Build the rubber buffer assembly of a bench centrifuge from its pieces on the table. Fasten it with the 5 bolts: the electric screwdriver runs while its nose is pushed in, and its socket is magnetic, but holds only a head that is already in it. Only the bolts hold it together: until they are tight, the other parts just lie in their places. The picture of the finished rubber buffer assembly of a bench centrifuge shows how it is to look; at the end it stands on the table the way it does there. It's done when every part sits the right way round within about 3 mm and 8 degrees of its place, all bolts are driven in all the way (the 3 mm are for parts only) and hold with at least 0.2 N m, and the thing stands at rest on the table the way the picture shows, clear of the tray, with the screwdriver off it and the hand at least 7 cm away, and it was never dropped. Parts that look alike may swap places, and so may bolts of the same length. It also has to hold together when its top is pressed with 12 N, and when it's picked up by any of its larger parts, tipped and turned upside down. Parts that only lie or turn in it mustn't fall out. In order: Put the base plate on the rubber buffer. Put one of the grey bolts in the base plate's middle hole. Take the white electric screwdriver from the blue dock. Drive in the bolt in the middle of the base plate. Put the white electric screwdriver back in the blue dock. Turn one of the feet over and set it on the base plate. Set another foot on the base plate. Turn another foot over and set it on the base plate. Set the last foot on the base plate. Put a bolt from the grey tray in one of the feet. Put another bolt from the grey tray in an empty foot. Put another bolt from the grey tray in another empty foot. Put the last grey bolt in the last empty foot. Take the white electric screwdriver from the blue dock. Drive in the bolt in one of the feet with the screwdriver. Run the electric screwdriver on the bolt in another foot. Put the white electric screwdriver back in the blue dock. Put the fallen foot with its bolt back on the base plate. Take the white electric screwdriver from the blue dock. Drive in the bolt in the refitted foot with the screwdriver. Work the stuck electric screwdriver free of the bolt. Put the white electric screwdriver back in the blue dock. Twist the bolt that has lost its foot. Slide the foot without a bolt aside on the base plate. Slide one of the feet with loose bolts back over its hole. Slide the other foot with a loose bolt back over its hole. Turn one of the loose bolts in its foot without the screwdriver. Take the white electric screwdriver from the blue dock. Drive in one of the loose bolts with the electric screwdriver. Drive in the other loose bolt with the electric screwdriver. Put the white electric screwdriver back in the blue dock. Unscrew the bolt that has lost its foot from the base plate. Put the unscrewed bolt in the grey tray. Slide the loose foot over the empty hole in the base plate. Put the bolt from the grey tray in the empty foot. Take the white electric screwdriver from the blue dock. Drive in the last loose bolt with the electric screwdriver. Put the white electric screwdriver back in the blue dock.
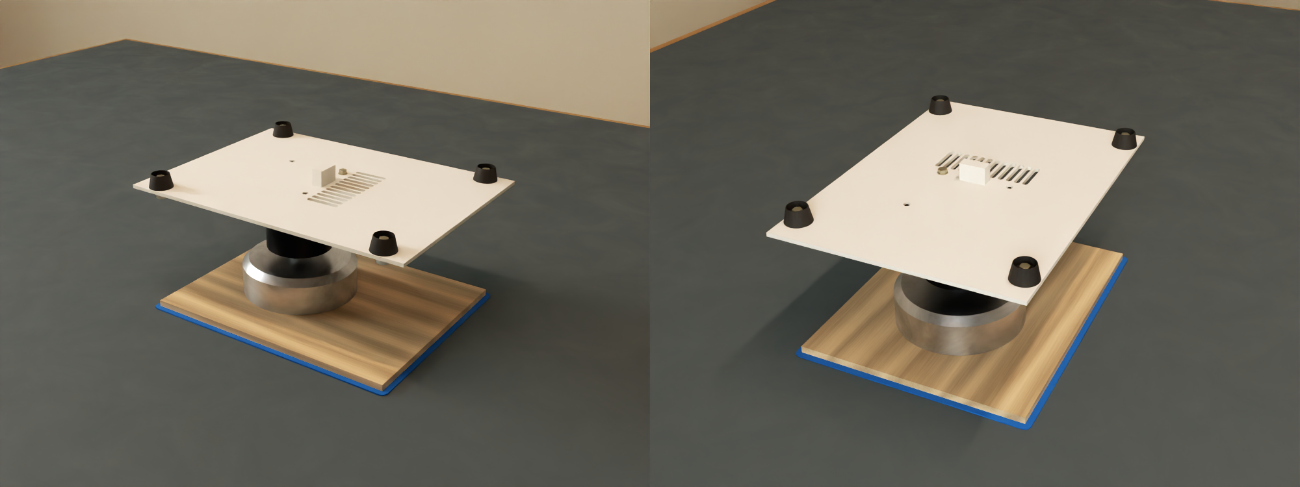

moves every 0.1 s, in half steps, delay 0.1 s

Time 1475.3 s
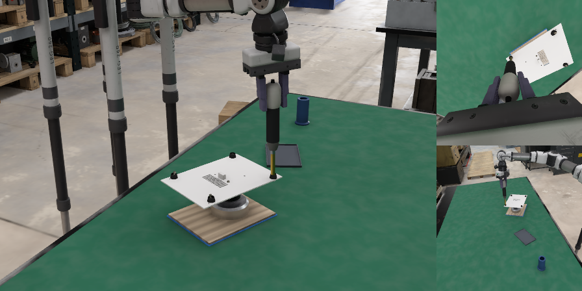C524 R526604529507600503406508468035e453557585

hold
hold
hold
hold
hold
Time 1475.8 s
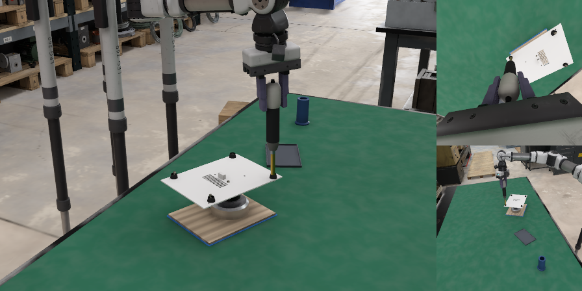C524 R526604529507600503406508468035e453557585

hold
hold
hold
hold
hold
